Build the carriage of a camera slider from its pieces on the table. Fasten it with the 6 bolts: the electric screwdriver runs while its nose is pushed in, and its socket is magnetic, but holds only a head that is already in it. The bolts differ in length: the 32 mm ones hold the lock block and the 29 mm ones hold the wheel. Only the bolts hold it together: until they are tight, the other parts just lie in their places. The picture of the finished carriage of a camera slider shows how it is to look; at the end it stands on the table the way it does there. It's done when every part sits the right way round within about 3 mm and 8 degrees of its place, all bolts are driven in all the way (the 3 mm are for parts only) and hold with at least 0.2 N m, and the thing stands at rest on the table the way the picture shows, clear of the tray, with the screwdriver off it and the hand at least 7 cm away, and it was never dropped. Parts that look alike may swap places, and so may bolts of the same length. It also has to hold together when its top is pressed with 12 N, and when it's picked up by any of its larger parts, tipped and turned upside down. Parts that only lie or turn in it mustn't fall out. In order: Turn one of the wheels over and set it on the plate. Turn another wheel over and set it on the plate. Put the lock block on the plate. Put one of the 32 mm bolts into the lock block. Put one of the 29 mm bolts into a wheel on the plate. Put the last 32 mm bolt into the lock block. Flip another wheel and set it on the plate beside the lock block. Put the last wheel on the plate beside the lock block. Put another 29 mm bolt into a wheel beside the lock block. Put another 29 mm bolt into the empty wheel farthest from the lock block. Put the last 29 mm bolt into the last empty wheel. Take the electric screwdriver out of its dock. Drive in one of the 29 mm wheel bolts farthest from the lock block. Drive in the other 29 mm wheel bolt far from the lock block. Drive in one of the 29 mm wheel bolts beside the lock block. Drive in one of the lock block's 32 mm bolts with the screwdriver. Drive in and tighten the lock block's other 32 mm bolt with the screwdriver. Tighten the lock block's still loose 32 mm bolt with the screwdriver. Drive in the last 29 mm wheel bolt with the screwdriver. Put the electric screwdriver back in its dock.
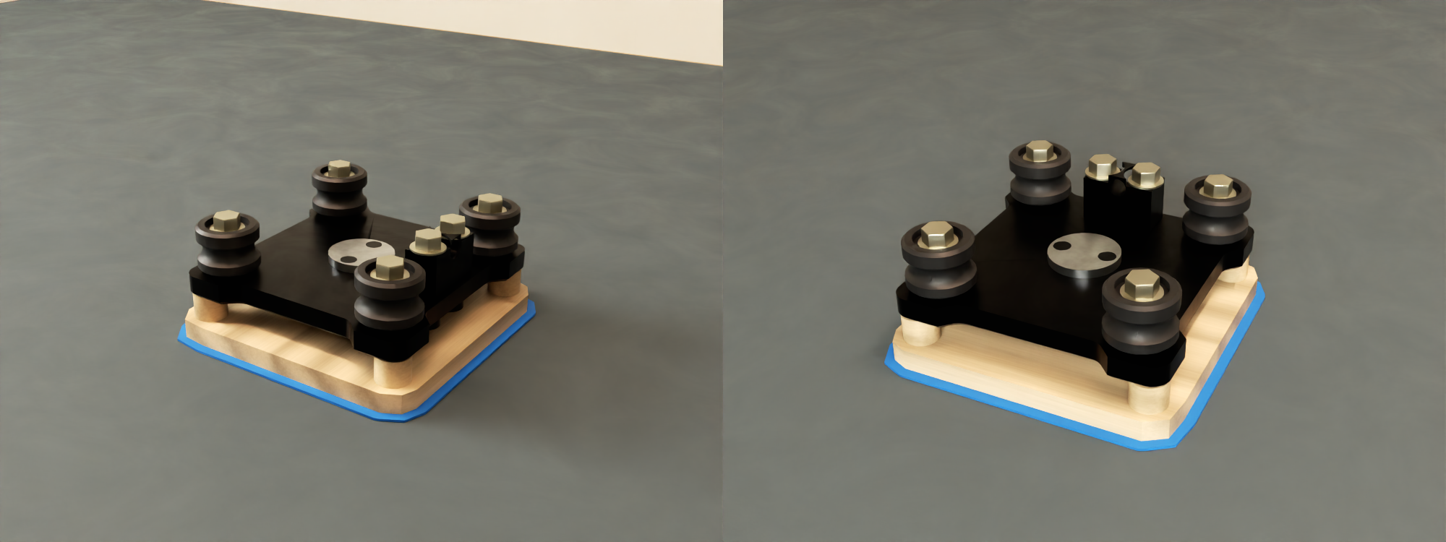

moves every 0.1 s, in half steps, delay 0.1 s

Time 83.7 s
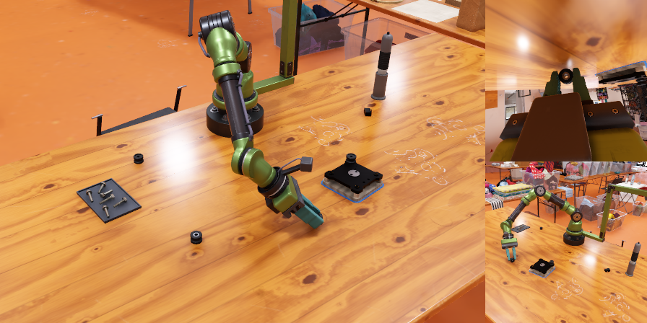C533 R541699503570571507489501599025e485608556

R500510500
R500500500
hold
hold
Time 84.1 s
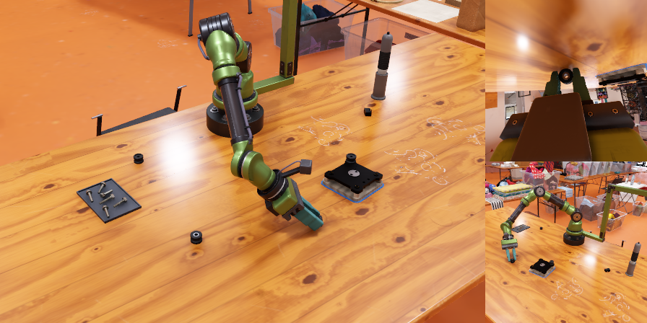C533 R541700503570571507489501599025e484608555

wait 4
R500500500500500500516
hold
hold
hold
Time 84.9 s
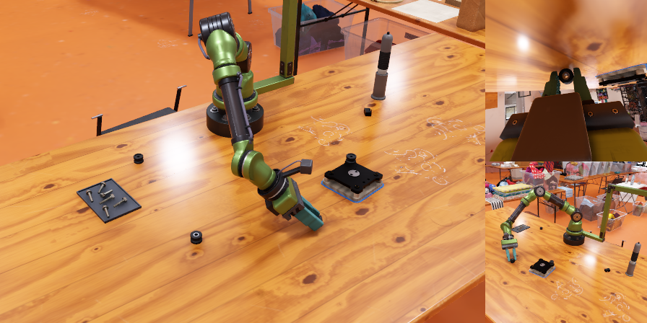C533 R541700503570571507489501599040e485608555

hold
hold
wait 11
R500500500500500504500
R500502500498500514500
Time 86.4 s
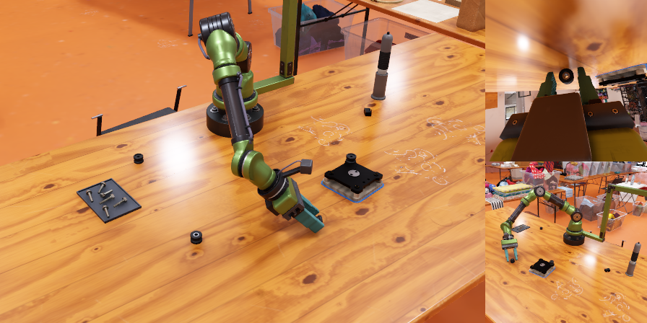C533 R541700503569572507489501599041e485608556

R503502501497500524500
R503502501496500531500
R502502499496500536500
R500500500497500538500
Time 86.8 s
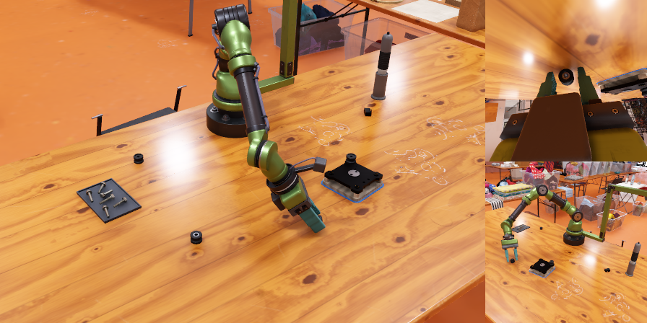C533 R542701503551586505489501599041e496603559

R500500500495500539500
R502500499495500539500
R502498499495500539500
R500498500495500539500
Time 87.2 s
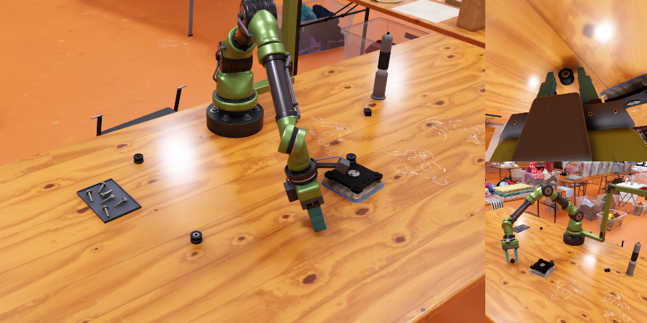C533 R542700503521598501488501599041e510600563

R500500500495500539500
R501500502497500538500
R501498502497500538500
R500496500495500539500
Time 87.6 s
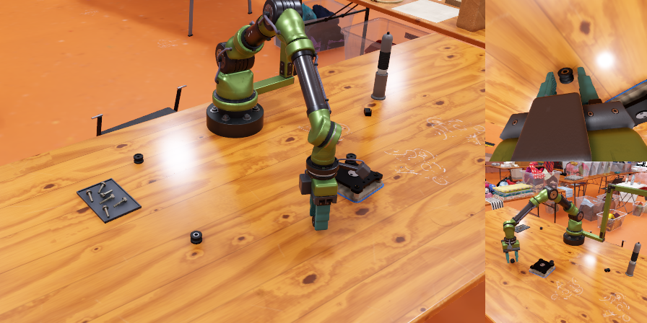C533 R542700504496600499488501599041e524602567

R500494500496500540504
R500494500495500539500
R500496500497500538500
R500496500496500536497
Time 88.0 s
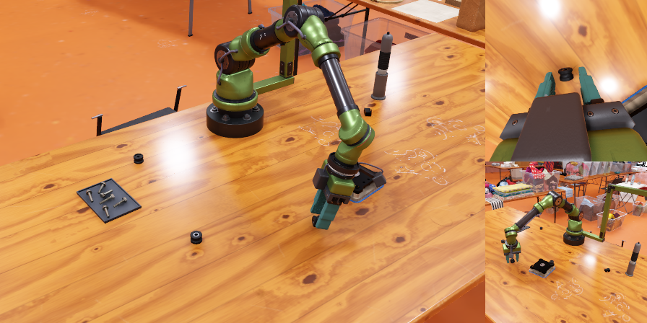C533 R542699504467594496488500599045e536609570

R501494502496500531500
R501496502498500521500
R502498499499500512507
hold
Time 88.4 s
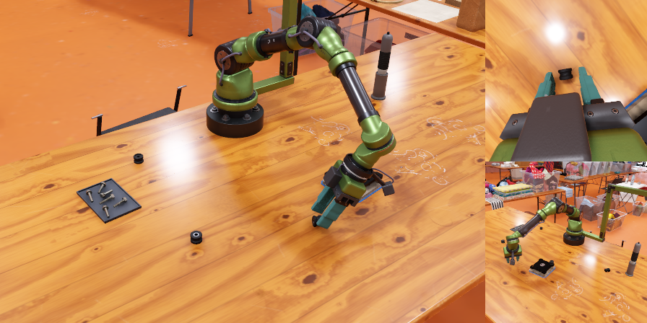C533 R542698504451587494488500599042e542615571

hold
hold
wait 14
R498502501501500502500
R497506499501500502497
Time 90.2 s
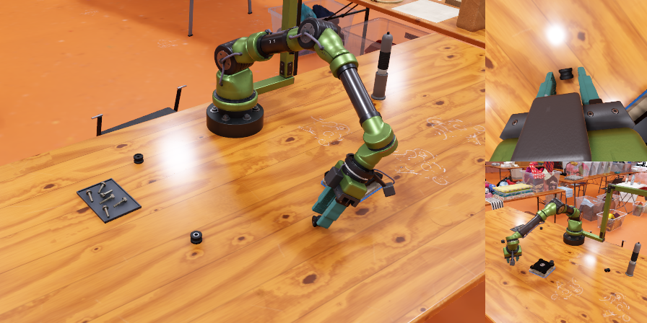C533 R542698504451587494488500599042e542615571

R499510498501502502507
R500510500
R500510500
R500510500
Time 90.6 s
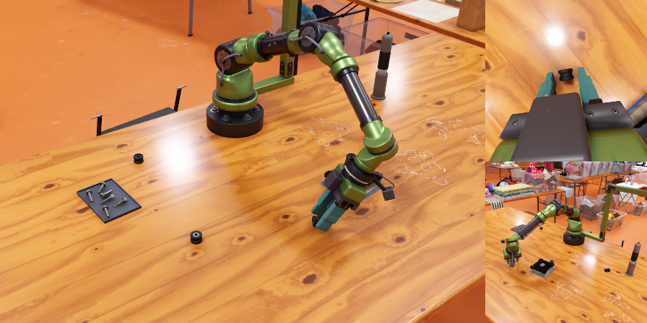C533 R542700504450586495489499599039e543617571

R500510500
R500510500
R500500500
hold
hold
